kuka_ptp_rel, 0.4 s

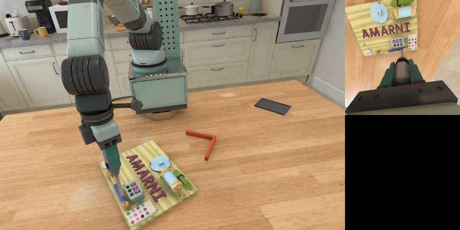R joints 24 45 17 87 -16 49 61, 536 -157 204, 1 0 -100, 89 46 0, 34. Camera 945 -31 575, -84 8 -54, 13 99 -7

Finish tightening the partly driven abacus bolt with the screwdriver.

PTP_REL {A1 5.35, A2 -6.33, A3 -0.79, A4 11.65, A5 0.56, A6 -5.51, A7 -3.02}
GRIP(0.5)
